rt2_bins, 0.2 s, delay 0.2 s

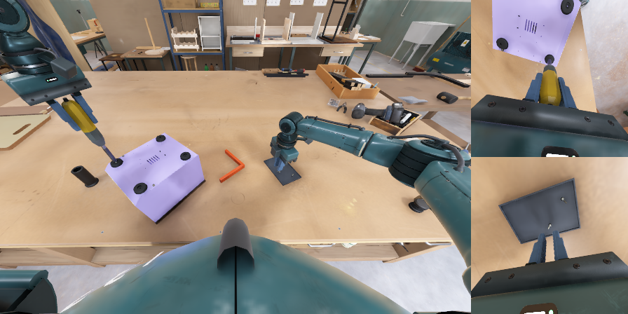R 538 -178 47, 0 0 -100, -93 -36 0, 15. L 450 386 319, 0 0 -100, -83 56 0, 29. Base. Head 0 46. Camera 110 0 544, 69 0 -72, 0 -100 0

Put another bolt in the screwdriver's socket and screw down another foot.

0 128 128 128 128 128 128 220 129 126 127 128 128 128 255 128 128 128 128 128
